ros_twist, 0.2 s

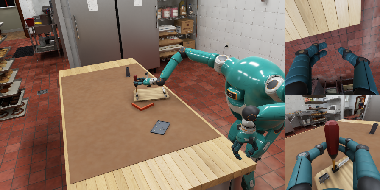R 611 -660 917, 65 -75 -15, -76 -65 -1, 24, tips 0 -21 145, 12 21 146, -12 21 146. L 411 399 893, 0 0 -100, -96 27 0, 29, tips 0 24 145, 12 -22 146, -12 -23 146. Base. Camera 1092 1040 1669, -26 -85 -45, -94 33 -7

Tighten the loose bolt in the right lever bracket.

right_twist: {linear: {x: 0.001, y: -0.001, z: -0.007}, angular: {x: 0.00, y: 0.00, z: 0.00}}
right_gripper: {position: 0.009}
right_thumb: {thumb_x: 0.000, thumb_y: 0.000, thumb_z: 0.000}
right_index: {index_x: 0.000, index_y: 0.000, index_z: 0.000}
right_middle: {middle_x: 0.000, middle_y: 0.000, middle_z: 0.000}
left_twist: {linear: {x: 0.000, y: 0.000, z: 0.000}, angular: {x: 0.00, y: 0.00, z: 0.00}}
left_gripper: {position: 0.029}
left_thumb: {thumb_x: 0.000, thumb_y: 0.000, thumb_z: 0.000}
left_index: {index_x: 0.000, index_y: 0.000, index_z: 0.000}
left_middle: {middle_x: 0.000, middle_y: 0.000, middle_z: 0.000}
cmd_vel: {linear: {x: 0.000, y: 0.000}, angular: {z: 0.00}}
